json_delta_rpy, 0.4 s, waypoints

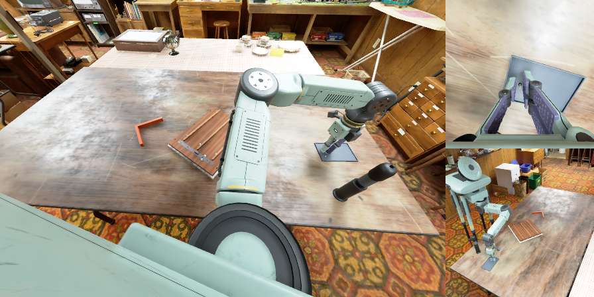R 723 -273 783, 0 0 -100, 56 -83 0, 12. Base. Head 19 53. Camera 226 24 1288, 56 19 -80, 32 -95 0

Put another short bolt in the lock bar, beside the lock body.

{"arm": {"position": {"x": 0.0, "y": -0.1, "z": -4.1}}}
